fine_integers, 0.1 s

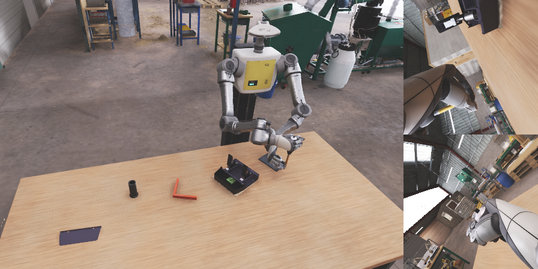R 758 -34 1080, -10 99 1, 99 10 2, 0, tips 22 61 116, 21 38 77, 6 37 76, -10 33 70. L 766 -102 895, 85 46 -24, -48 88 -3, 0, tips 19 -46 123, 20 -56 124, 7 -48 68, -11 -46 61. Base. Camera 1684 -879 1892, -78 24 -58, 27 96 4
75790,-3430,108041,-11155,-12589,-11556,0,2193,6121,11631,2122,3809,7669,567,3672,7605,-976,3305,7013,76588,-10242,89463,-4743,17633,3315,0,1879,-4568,12285,2016,-5642,12381,747,-4817,6805,-1079,-4647,6108,0,0,0

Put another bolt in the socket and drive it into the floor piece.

75771,-3425,108102,-11199,-12648,-11532,0,2322,6874,11193,2189,4710,6072,569,4625,6306,-1063,4397,5909,76556,-10246,89492,-4744,17630,3314,0,2070,-5094,12056,2058,-5131,12138,745,-4820,6799,-1072,-4562,6081,-4,9,1
